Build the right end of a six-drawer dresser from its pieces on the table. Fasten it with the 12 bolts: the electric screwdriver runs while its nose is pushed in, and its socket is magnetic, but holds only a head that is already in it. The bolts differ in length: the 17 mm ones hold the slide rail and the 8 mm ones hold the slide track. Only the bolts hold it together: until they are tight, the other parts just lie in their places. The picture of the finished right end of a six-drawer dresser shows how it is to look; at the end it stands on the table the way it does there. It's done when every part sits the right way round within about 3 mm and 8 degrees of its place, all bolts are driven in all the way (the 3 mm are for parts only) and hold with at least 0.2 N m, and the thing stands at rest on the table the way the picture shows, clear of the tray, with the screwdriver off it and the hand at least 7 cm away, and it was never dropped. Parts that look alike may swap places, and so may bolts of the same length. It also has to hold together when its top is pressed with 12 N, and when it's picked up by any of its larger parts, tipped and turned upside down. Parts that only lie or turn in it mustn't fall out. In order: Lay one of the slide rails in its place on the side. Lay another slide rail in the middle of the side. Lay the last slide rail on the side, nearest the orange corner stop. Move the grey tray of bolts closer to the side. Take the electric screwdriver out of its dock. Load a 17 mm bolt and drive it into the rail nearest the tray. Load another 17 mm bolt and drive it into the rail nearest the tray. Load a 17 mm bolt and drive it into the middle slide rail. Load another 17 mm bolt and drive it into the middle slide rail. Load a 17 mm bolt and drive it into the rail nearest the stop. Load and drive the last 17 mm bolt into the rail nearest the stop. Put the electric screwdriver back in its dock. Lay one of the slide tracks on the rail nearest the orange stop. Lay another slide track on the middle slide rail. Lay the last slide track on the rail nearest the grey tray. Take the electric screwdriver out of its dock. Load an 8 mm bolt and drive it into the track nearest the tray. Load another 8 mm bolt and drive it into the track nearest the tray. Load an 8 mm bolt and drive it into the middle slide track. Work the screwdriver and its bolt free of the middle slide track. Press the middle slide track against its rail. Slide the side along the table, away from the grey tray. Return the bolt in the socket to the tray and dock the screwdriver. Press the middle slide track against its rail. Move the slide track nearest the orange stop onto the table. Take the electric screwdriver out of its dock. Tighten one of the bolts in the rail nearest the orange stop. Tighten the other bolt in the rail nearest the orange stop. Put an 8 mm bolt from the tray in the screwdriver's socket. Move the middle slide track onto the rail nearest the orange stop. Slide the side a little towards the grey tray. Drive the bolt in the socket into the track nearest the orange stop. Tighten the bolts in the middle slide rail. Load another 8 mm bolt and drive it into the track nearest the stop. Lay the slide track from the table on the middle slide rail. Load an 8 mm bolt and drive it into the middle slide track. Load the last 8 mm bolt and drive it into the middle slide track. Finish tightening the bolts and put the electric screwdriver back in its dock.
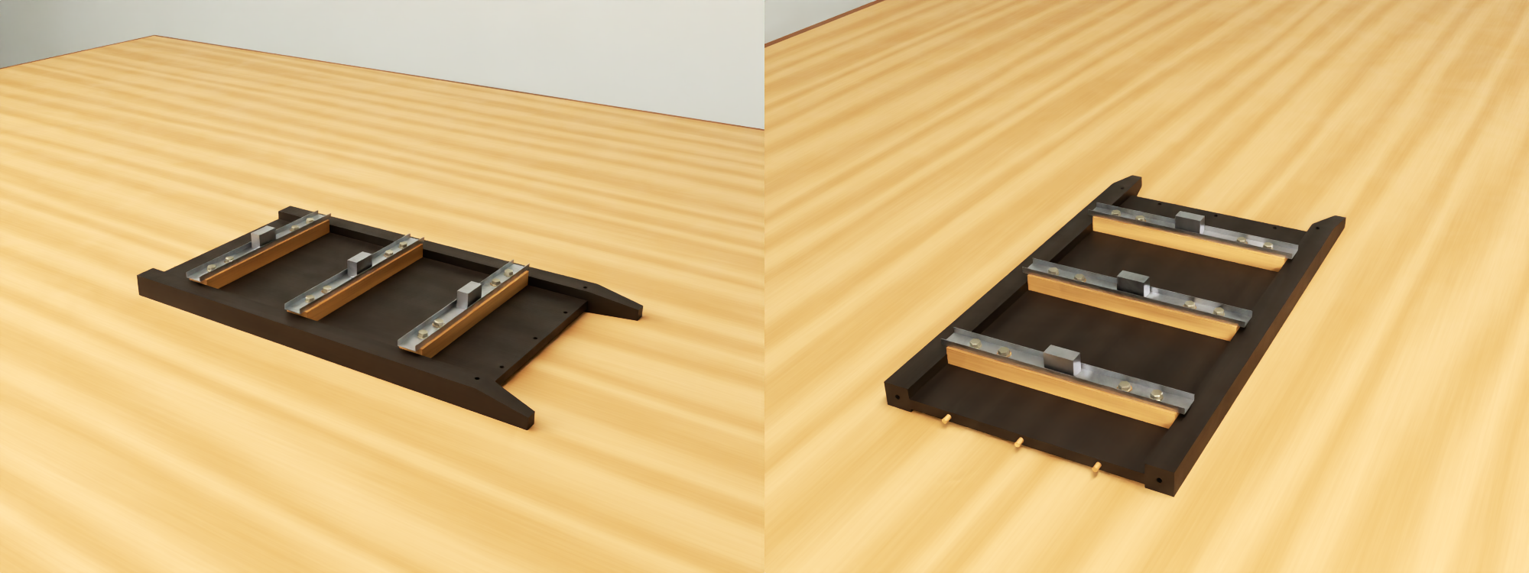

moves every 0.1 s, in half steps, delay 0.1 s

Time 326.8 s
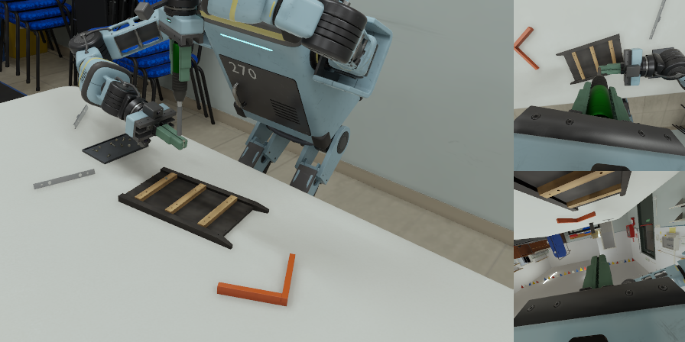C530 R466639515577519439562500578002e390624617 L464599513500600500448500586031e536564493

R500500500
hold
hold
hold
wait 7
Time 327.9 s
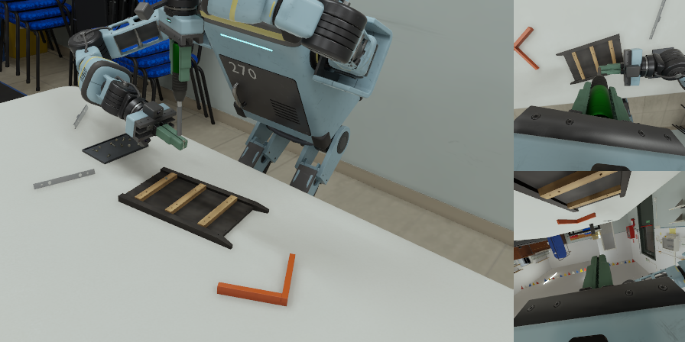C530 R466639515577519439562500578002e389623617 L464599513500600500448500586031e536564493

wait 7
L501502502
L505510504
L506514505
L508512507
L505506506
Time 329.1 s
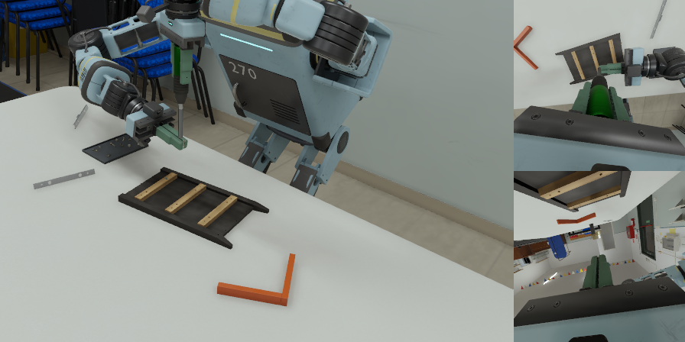C530 R466639515577519439562500578002e389623617 L465601513500600500448500586031e537565492

hold
hold
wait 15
L503500500
L507502502
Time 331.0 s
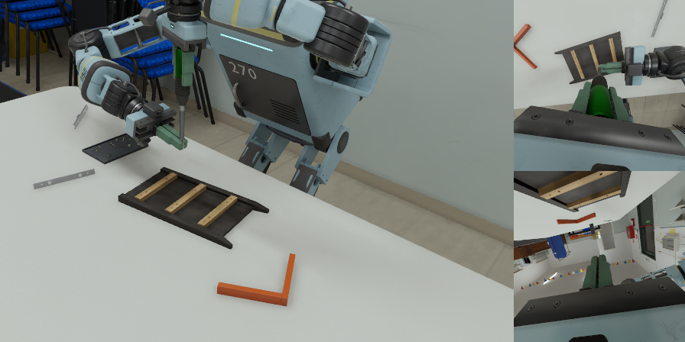C530 R466639515577519439562500578002e389623617 L465602514500600500448500586031e537565492

R500498500 L508506504
L505506504
L501506502
L500508500
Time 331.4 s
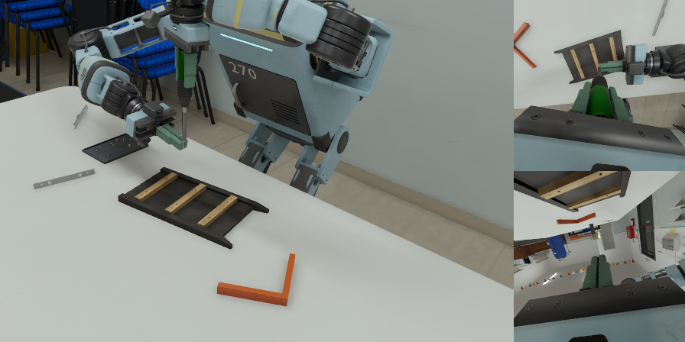C530 R466639515577520439562500578002e389623617 L467603515499600500448500586031e538566491

L500510500
L502510499
L502510499
L500510500
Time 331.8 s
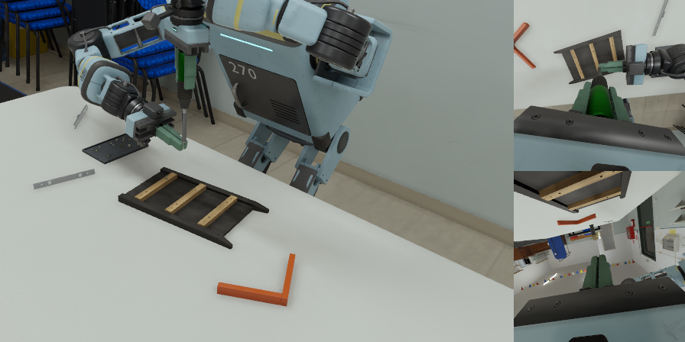C530 R466639515577520439562500578002e389623617 L467604515499600500448500586031e538566491

L500510500
hold
L500504500
L500502500
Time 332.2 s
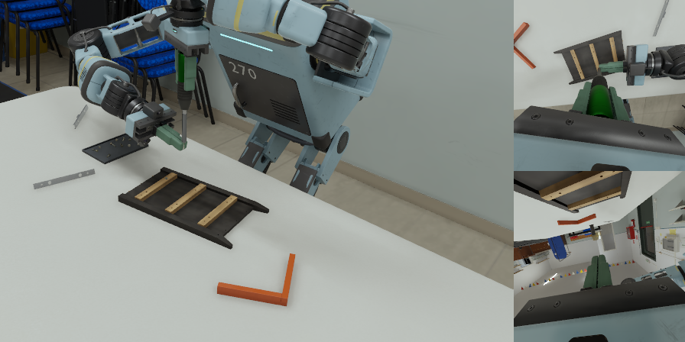C530 R466639515577520439562500578000e389623617 L467604515499600499448500585030e538566491

L498496501
L500494500
L501496502
hold
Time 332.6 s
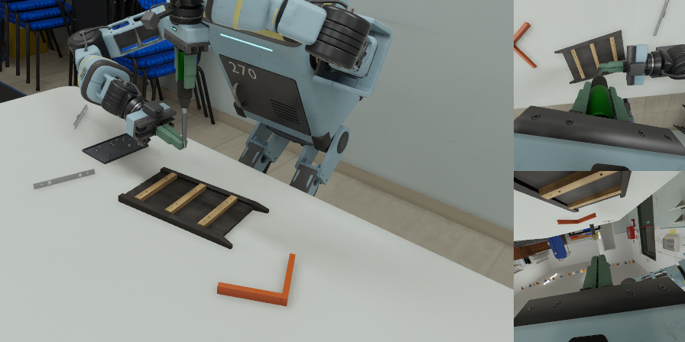C530 R466639515577520439562500578001e389622617 L467603515500600500448500585031e538566491

hold
hold
hold
hold
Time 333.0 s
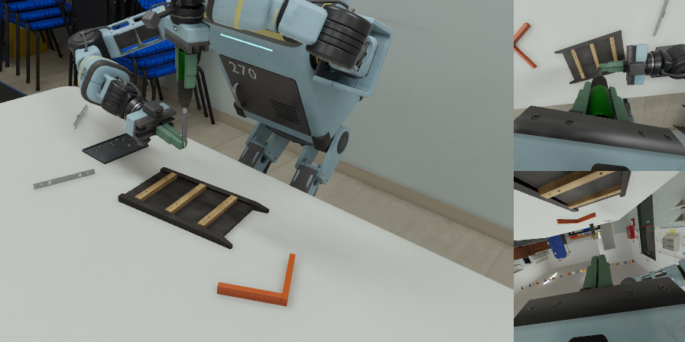C530 R466639515577520439562500578002e389623617 L467603515500600499448500586031e538566491

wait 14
L500498500
hold
L501496502
hold
hold
L500498500
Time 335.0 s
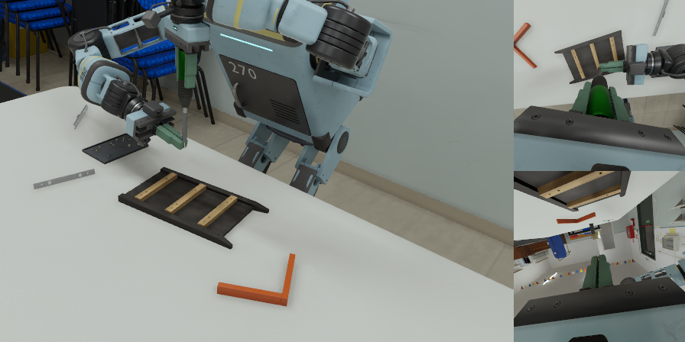C530 R466639515577519439562500578002e389623617 L467603515500600499448500586031e538566491

hold
hold
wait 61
R500502500500500500514
R500502500500500500507
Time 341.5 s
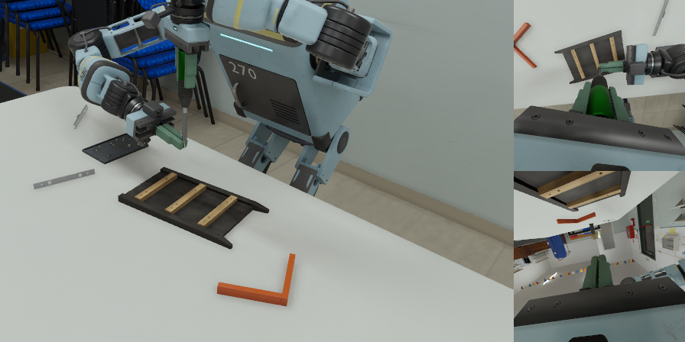C530 R466639515577519439562500578002e389623617 L467603515500600500448500586031e538566491

hold
hold
R498498501
R487494510
R470486523502500499500e485484529
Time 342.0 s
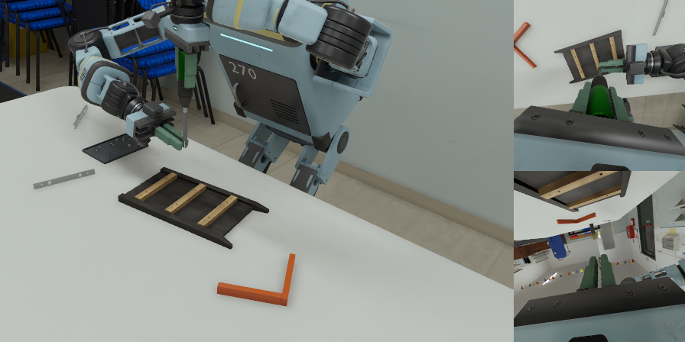C530 R466639515577519439562500578008e389623617 L467603515500600500448500586031e538566491

R452484542519504495500
R443486557538510491500 L498500501
R444494558562516485500 L488508501
R450500556580524479500 L474522500
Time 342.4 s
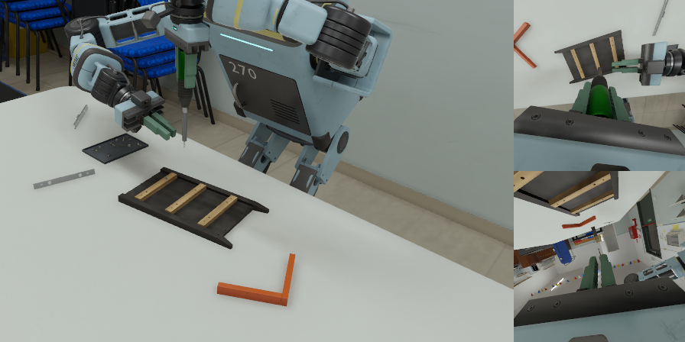C530 R457636523575525439565487575008e384614626 L467603515500600500448500586031e538566491

R455504550587534478500 L459536496e468510507
R457506549587540481500 L447546493
R457506549585544482500 L440552494
R458510550585550485500 L436562496
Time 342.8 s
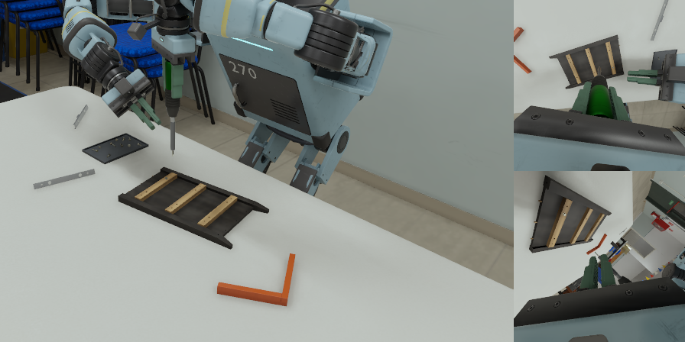C530 R447637534568550446572441536008e381589633 L459610514500600500448500586031e531568492

R459512552580556489500e531378501 L442562500
R458514553577560491500 L453562501
R456518551571564493500 L473552501
R455524550566568497500e537424492 L489540499
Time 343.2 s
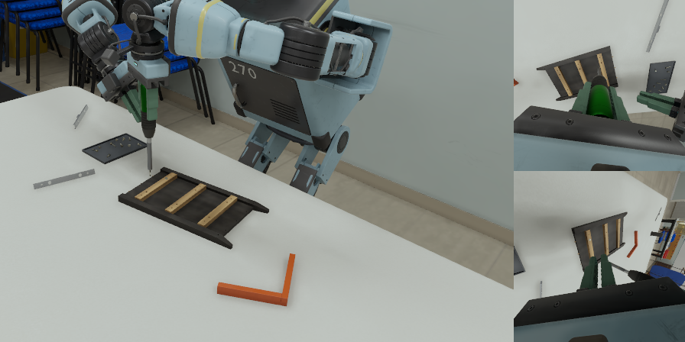C530 R437639545554573457566432467008e387565634 L446624514500600500448500586031e521576495

R460528546558566500500e528448491 L499522498
R465532543551562504500e518472491
R469536542546560505500e508492494
R467534543540562507500e499504498 Le500494503
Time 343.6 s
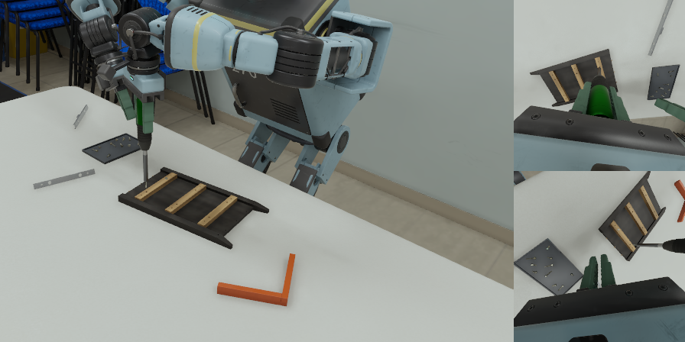C530 R429645556536588471536458417008e393553633 L445630513500600500448500586031e520579495

R466534544539564508500e494506499
R465536543536568510500e495510496
R461538545535574516500e494512492
R461540545533576517500e493516488
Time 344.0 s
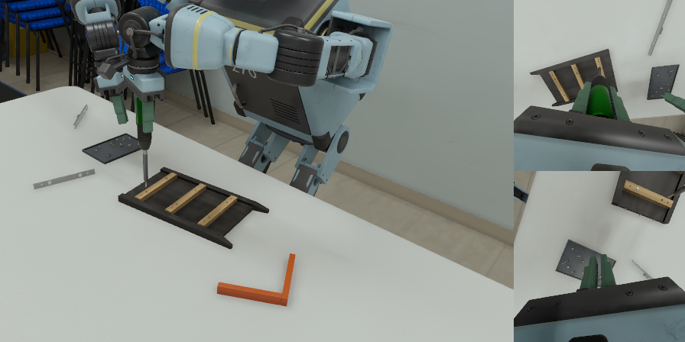C530 R421652565520597484493485401008e392554633 L445630513500600500448500586031e520579495

R460544543527574519500e491524485
R465552537522562518500e482540486
R482550519511534511500e479548489
R496542505504512505500e483542491
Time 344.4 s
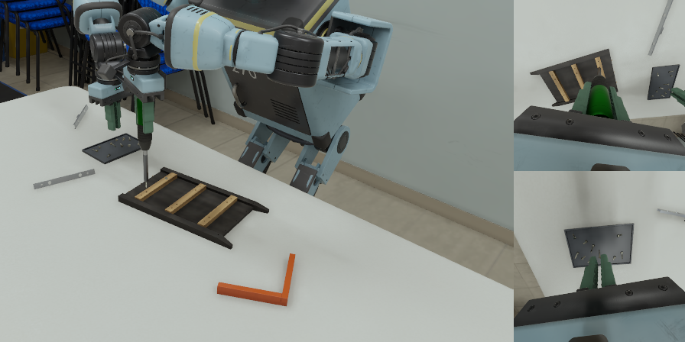C530 R413662574502600499445500417008e389560631 L445629513500600500448500586031e520578495

R501522502 L500500500
hold
R500500500
hold
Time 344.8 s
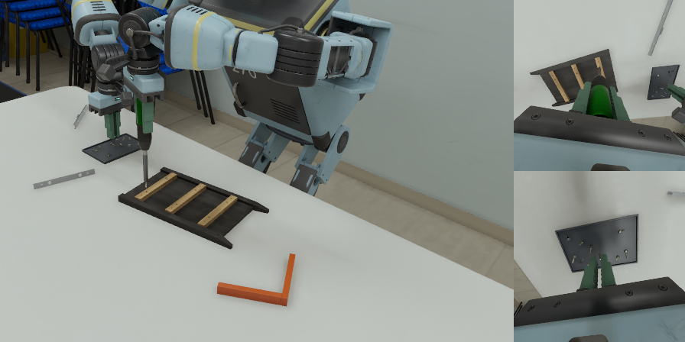C530 R412668575500600501440500420008e387566630 L445630513500600500448500586031e520578495

hold
hold
hold
hold
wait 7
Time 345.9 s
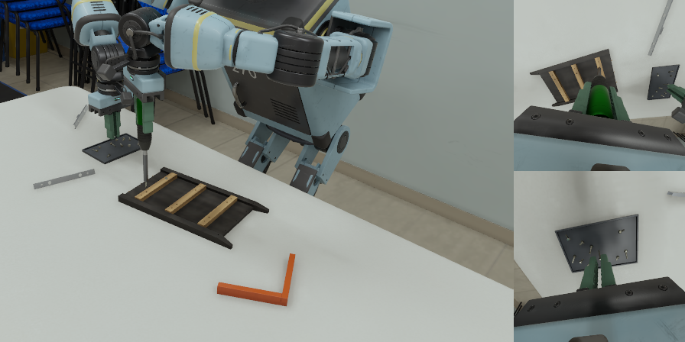C530 R412668575500600501441500420008e387566630 L445630513500600500448500586031e520578495

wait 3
L498490501
L497478500
L497470500
L498472501
L500488500
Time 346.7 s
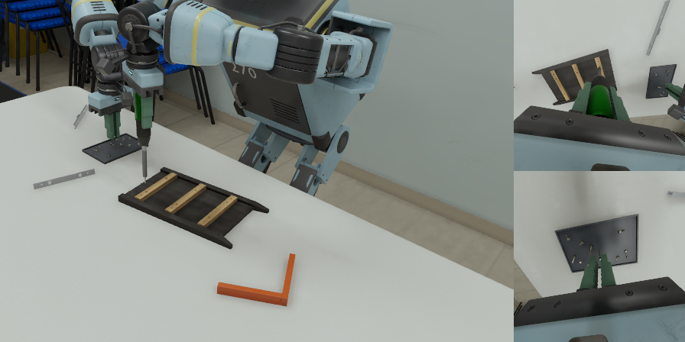C530 R412668575500600501441500420008e387566630 L445626513500600500448500586031e519577496

L500510500
L500526500
L500528500
L502518499
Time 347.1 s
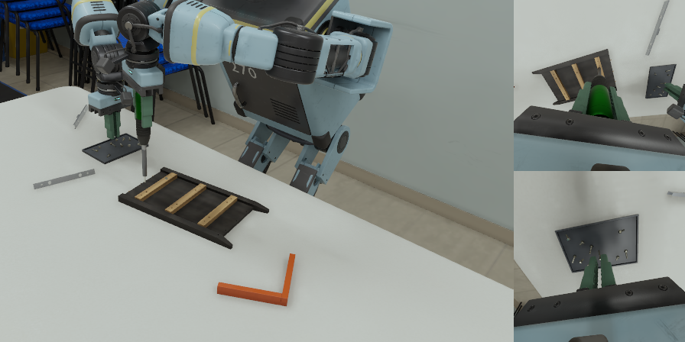C530 R412668575500600501441500420008e387566630 L444627514500600500448500586031e519578496

hold
L500498500
hold
hold
hold
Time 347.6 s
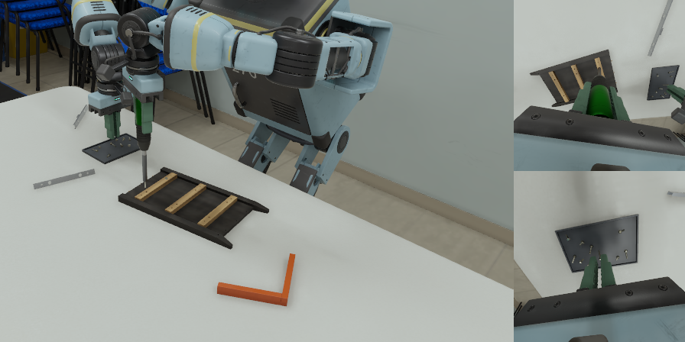C530 R412668575500600501441500420008e387566630 L445630513500600500448500586031e519579495

hold
hold
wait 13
L500492500
L498478501
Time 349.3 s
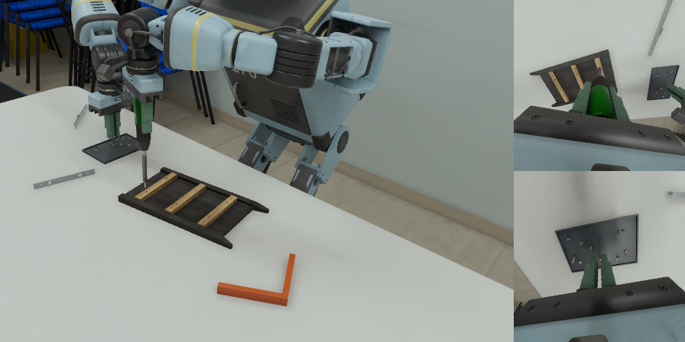C530 R412668575500600501441500420008e387566630 L445630513500600500448500586031e519579495

L498482501
L498508501e498498501
L500522500
L502512499
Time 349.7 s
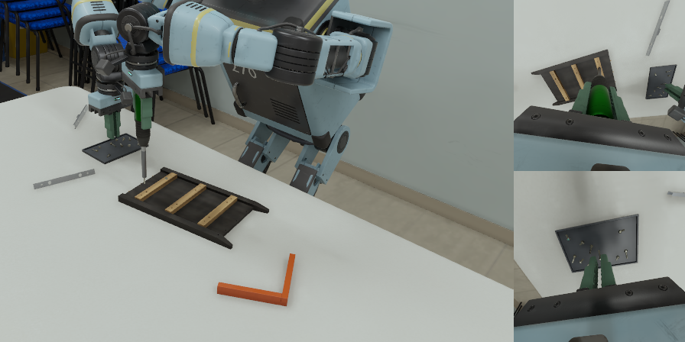C530 R412668575500600501441500420008e387566630 L444628513500600500448500586031e519578496

L502502499
hold
hold
hold
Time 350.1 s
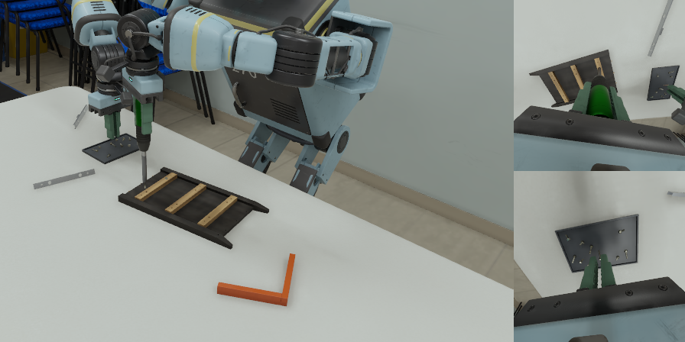C530 R412668575500600501441500420008e387566630 L444630513500600500448500586031e519579495

hold
hold
hold
hold
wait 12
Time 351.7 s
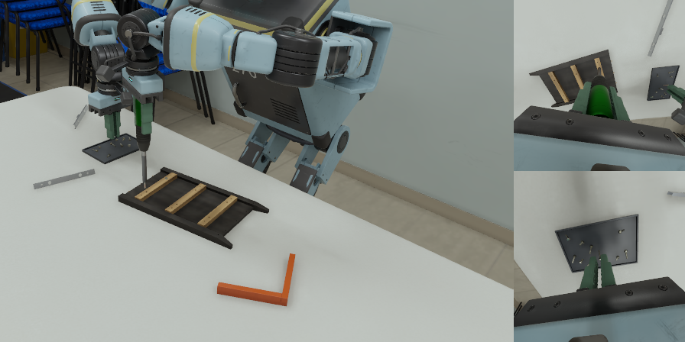C530 R412668575500600501441500420008e387566630 L444630513500600500448500586031e519579495

hold
hold
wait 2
L502500503
L504504505
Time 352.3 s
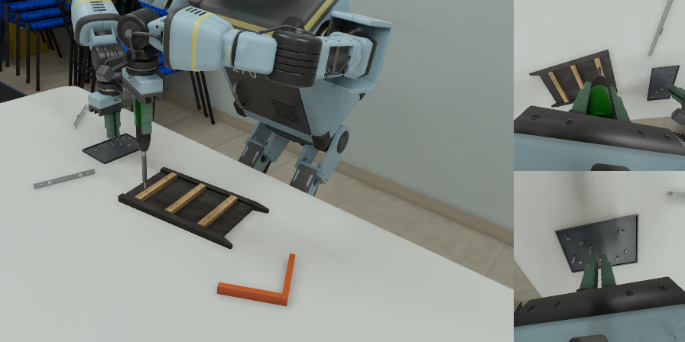C530 R412668575500600501441500420008e387566630 L444630513500600500448500586031e519579495

L504506505
L502508503
L504508502
L503506500
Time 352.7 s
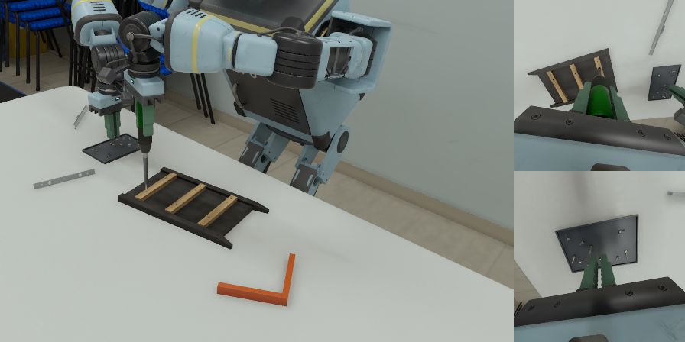C530 R412668575500600501441500420008e387566630 L445632514500600500448500586031e520579495

L502506499
L499508498
L498508501
L498508501
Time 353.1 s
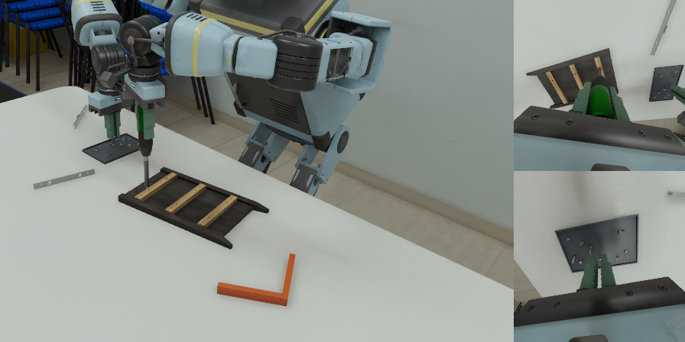C530 R412668575500600501441500420008e387566630 L445634514500600500448500586031e520581495

L498508501
L498508501
L501506502
L501504502
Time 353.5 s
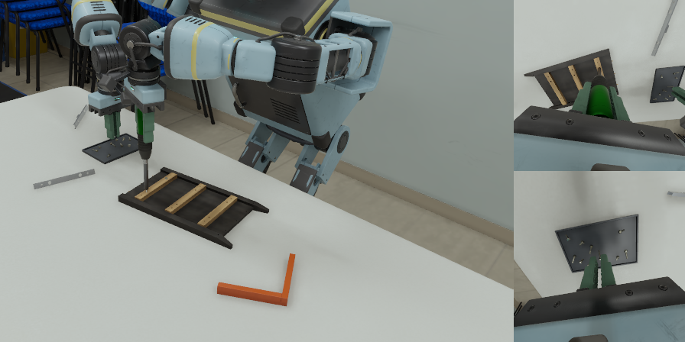C530 R412668575500600501441500420008e387566630 L445636514500600500448500586031e520582495

L500498500
hold
hold
hold
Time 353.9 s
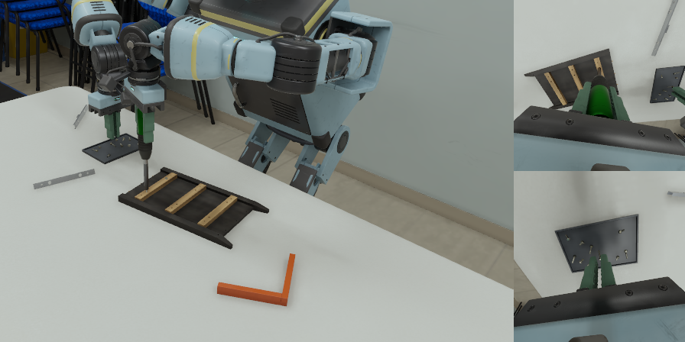C530 R412668575500600501441500420008e387566630 L445636514500600500448500586031e520582495

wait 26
R500502500500502500500 L501500502
R502508499500506500500e496510498 L501504502
R503512498500506500500e493520498 L500506500
R502516496500504500500 L498510501
R500518497e492524499 L498512501
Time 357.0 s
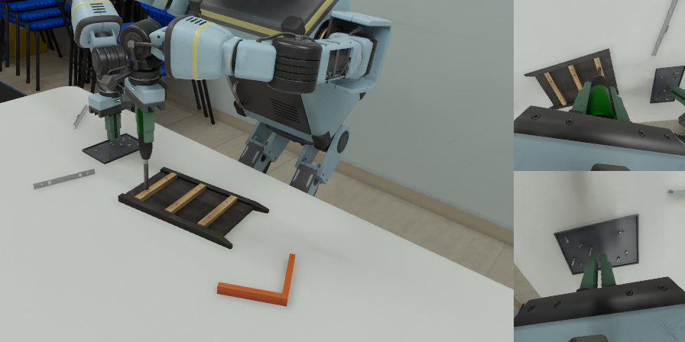C530 R413669574500600501438500421008e386568629 L445636514500600499448500586031e520582495

R499518498 L498512501
R498516501e492524506
R501514502 L501510502
R501510502e493522508 L501510502
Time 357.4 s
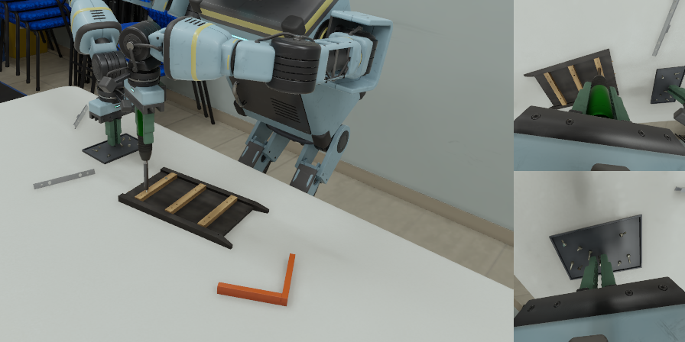C530 R413673574500600501438500422008e385572629 L445637514500600499448501586031e519582495

R500506500
R500506500e493520508
R499506498
Re495516506 L500510500
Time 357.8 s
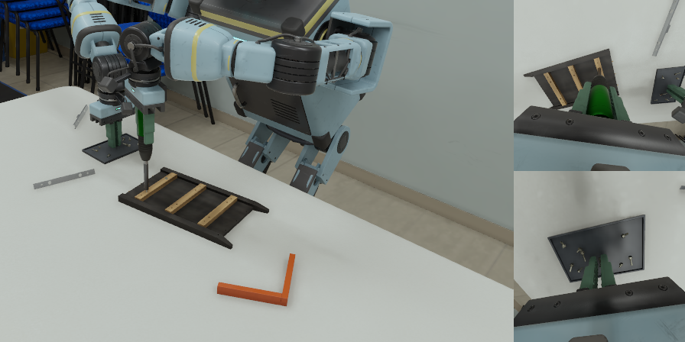C530 R413674574500600501438500422008e383576631 L445637514500600499448501585031e520582495

hold
hold
hold
R500502500500500500492
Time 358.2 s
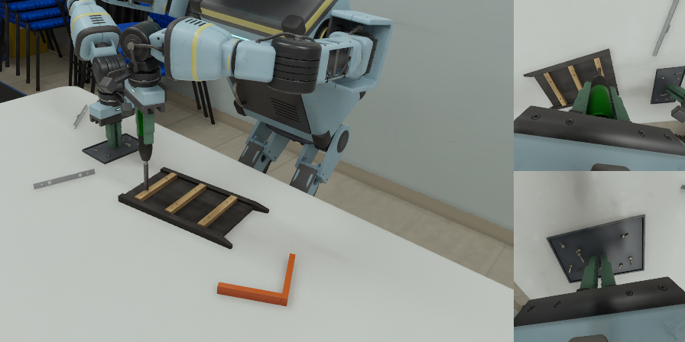C530 R413675574500600501438500422007e383578632 L445637514500600499448501585031e520582495

L501510502
hold
hold
hold
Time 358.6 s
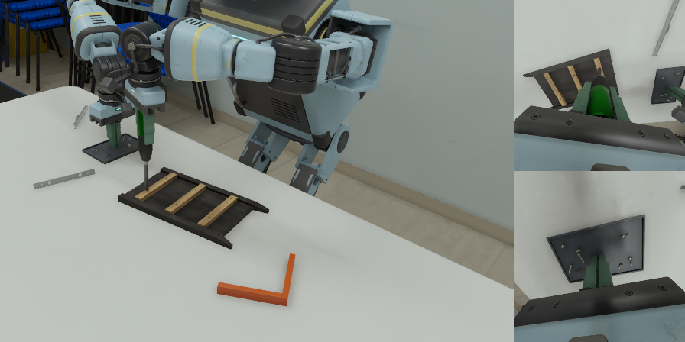C530 R413675574500600500438500422002e383578632 L445637514500600499448501585031e520582494

hold
hold
L500510500
R500500500
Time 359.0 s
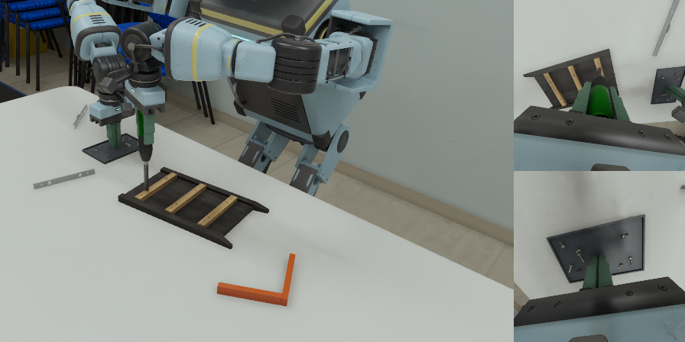C530 R413675574500600500438500422002e383578632 L445637514500600499448501586031e520582494

R500496500e499506506
R499490498
R499482498e497506515
R499476498
